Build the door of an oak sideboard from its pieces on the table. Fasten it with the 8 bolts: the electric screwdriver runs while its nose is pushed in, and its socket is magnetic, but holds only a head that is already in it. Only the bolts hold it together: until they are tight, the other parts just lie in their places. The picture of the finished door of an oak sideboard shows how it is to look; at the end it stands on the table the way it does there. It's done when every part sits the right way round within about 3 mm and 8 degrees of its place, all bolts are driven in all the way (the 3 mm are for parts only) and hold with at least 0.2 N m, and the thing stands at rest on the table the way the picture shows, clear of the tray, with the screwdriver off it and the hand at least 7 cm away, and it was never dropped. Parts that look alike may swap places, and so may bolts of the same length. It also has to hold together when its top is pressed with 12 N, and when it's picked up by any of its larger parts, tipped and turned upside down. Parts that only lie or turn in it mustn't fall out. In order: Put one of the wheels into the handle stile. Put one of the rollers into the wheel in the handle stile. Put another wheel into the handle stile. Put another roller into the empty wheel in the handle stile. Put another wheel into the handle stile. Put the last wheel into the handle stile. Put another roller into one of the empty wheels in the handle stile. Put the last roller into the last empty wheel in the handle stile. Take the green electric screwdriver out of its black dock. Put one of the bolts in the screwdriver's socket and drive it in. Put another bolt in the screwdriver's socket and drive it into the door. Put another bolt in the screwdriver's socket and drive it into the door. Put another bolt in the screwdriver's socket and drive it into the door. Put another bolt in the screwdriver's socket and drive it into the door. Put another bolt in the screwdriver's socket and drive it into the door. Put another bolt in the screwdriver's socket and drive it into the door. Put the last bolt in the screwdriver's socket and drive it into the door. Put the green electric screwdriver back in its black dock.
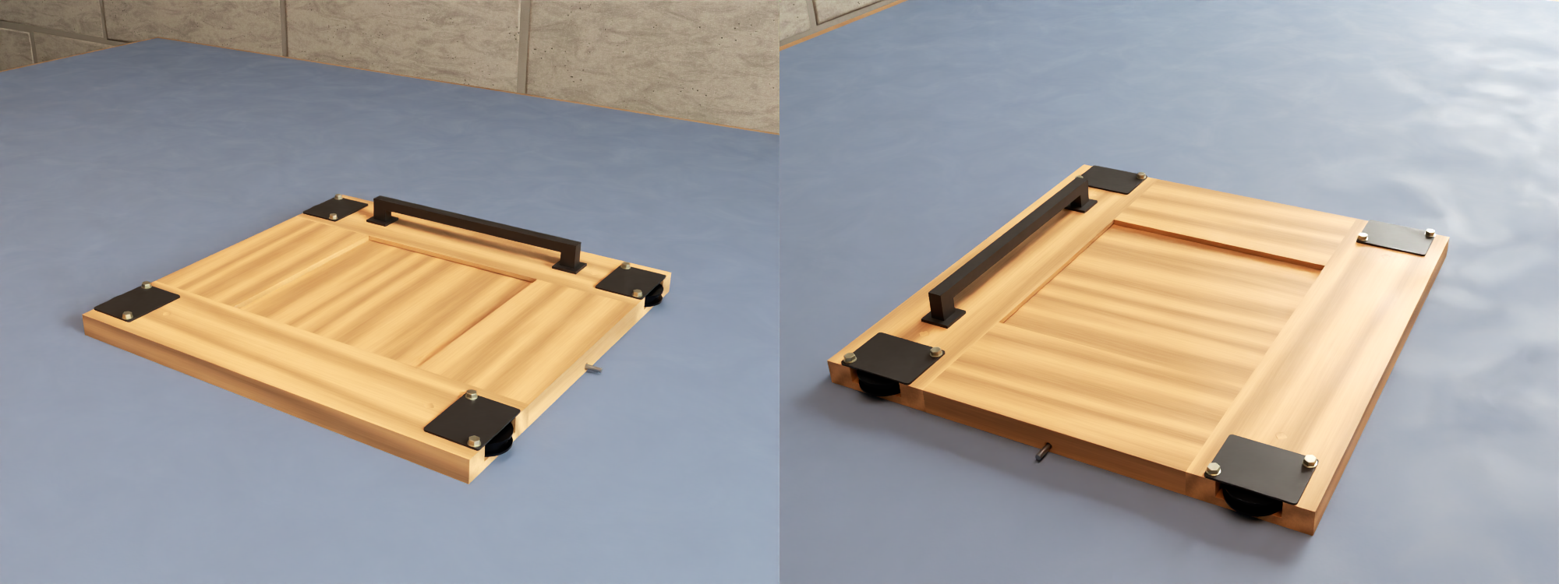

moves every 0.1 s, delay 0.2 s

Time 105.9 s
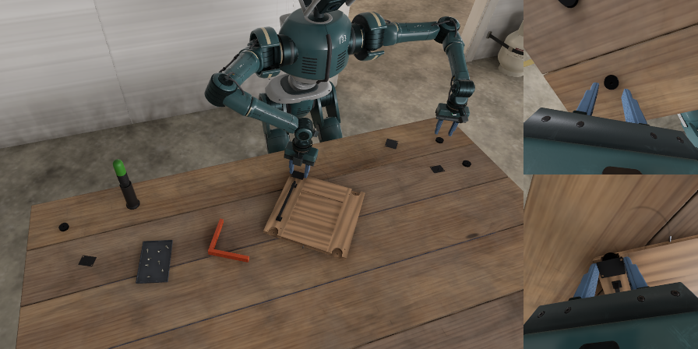C547 R534766498500600502593501464045e469679505 L686763553503600500403503522042e685688624

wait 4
R500501500
R500502500
hold
R500501500
R500502500
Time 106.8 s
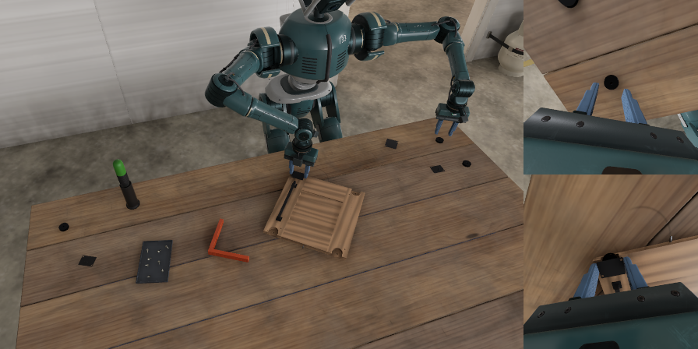C547 R534766498500600502593501464045e469679505 L686763553503600500403503522042e685688624

R500503500
R501503500
R501503500
R501504500
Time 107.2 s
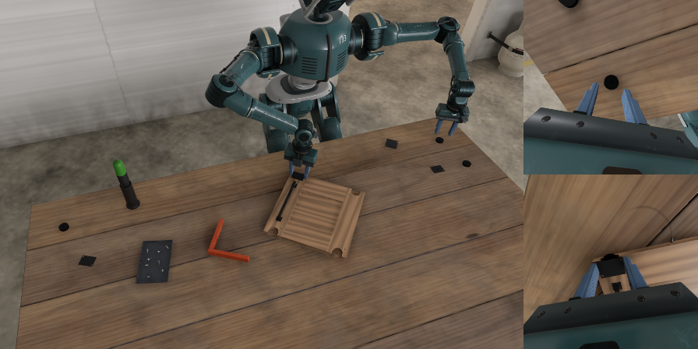C547 R534767498500600502593501464045e469680505 L686763553503600500403503522042e685688624

hold
hold
hold
hold
hold
